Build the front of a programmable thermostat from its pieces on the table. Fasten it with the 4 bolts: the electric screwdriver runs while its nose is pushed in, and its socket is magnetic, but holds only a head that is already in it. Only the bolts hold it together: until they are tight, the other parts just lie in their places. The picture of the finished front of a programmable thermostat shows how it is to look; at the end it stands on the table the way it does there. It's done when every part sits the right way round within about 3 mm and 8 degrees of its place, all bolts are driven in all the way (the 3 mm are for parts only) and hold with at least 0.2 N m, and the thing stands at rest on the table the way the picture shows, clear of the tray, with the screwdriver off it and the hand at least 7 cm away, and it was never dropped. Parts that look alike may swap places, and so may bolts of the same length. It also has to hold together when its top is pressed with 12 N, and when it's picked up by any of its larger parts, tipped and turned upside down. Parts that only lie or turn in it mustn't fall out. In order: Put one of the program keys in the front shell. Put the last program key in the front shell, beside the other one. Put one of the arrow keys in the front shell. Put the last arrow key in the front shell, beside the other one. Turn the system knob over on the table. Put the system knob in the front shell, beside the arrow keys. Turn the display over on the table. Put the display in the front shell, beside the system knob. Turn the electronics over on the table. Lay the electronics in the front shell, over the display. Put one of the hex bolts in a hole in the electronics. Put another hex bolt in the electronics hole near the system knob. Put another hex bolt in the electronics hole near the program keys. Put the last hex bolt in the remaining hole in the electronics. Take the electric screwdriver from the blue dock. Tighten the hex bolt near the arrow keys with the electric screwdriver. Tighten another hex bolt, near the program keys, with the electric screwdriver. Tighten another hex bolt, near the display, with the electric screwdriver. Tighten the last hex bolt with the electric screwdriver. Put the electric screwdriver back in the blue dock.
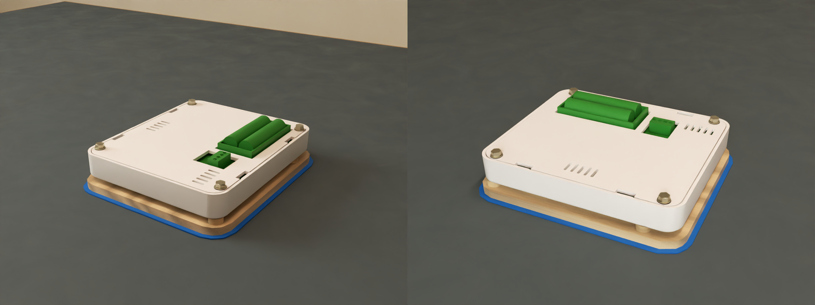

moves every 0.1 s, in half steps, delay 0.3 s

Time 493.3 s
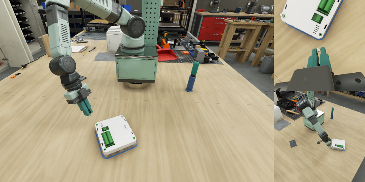C534 R449614368535592484459500409008e425497428

R500510500
hold
hold
hold
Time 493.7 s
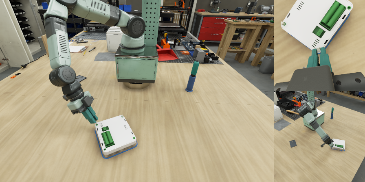C534 R455619363543589486469500405008e422506425

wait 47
R500504500
R499508502501498498500
R499510502
R502508501
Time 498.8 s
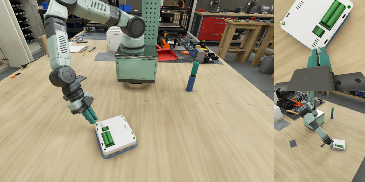C534 R455620363543589485468500405008e422506425

hold
R500504500
R500504500
R500504500
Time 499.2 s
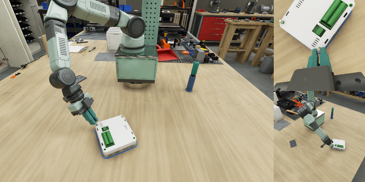C534 R455621363544589486469501405008e422508424

R498504499
R498504499
R500504500
R500508500
